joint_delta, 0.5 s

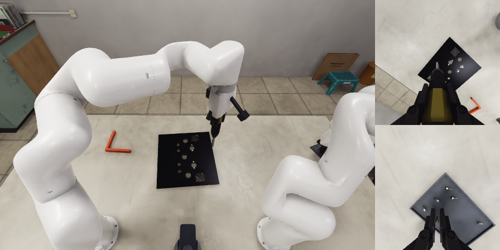R joints -25 25 -19 123 22 28 -38, 435 -695 35, 12 -6 -99, -40 -91 0, 8. L joints 44 15 11 85 -3 80 100, 388 -112 308, 0 0 -100, -71 71 0, 33. Camera -82 0 806, 66 0 -75, 0 -100 0

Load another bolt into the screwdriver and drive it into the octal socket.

R498505504500504493496501 L500500500498500502500467
